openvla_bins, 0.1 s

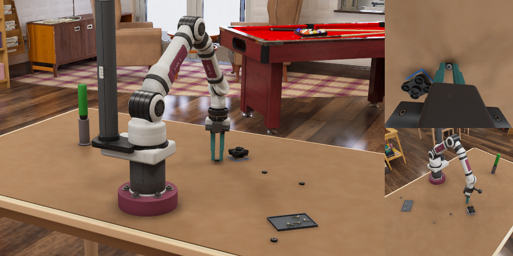R 85 99 2063, -1 96 29, -99 -5 13, 16. Camera 701, 1 -96 -28

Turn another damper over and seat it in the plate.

133 119 127 131 131 128 1
